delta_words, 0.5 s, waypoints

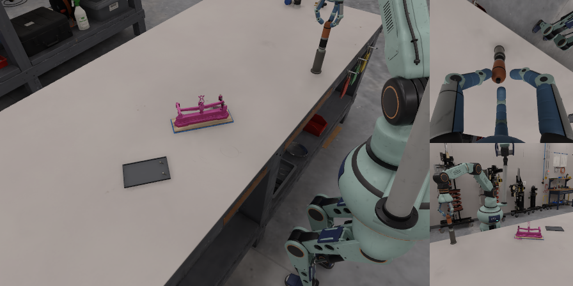R 449 603 1236, 0 100 -4, -61 -3 -79, 36, tips 0 -27 145, 22 13 144, -21 12 144. Base. Camera 836, 0 73 69, 100 1 0

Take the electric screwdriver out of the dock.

R down 78 near 4 tipaway 0 open 15t500494502i507503502m493505502 B500500500
